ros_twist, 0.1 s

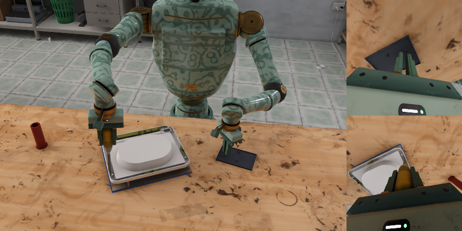R 671 -248 201, 2 -6 -100, 26 -96 6, 33. L 486 174 34, 0 0 -100, -83 -55 0, 10. Base. Camera 1470 75 937, -79 -10 -60, -12 99 0

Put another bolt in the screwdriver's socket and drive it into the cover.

right_twist: {linear: {x: -0.019, y: 0.035, z: -0.001}, angular: {x: -0.23, y: -0.10, z: 0.00}}
right_gripper: {position: 0.000}
left_twist: {linear: {x: 0.000, y: 0.000, z: 0.000}, angular: {x: 0.00, y: 0.00, z: 0.00}}
left_gripper: {position: 0.010}
cmd_vel: {linear: {x: 0.000, y: 0.000}, angular: {z: 0.00}}
